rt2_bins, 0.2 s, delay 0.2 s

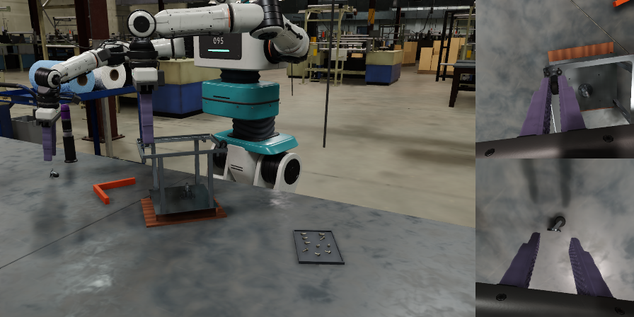R 615 -344 81, 5 -12 -99, 60 79 -7, 44. L 599 210 229, 0 0 -100, -50 -87 0, 12. Base. Camera 1150 1012 459, -70 -65 -29, -68 73 0

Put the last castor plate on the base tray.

0 128 128 124 128 128 130 168 129 128 125 128 128 128 255 128 128 128
